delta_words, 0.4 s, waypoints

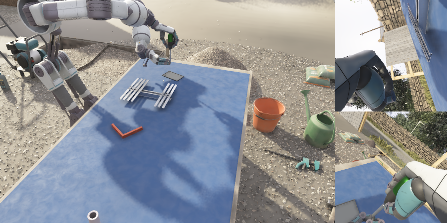R 29 672 1691, 20 98 -2, 98 -20 2, 21, tips 21 36 153, 34 76 154, 9 77 154. L 35 802 1689, 98 17 -4, -1 28 96, 0, tips 24 -51 133, 28 -65 135, 9 -55 84. Base. Camera 968, 1 59 81, 100 -2 0

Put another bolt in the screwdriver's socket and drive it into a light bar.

R left 1 down 3 cw 12 close 15t504529490i496485494m500489495 L left 1 down 2 tipaway 0t501496498i500502499m500500499 B500500500
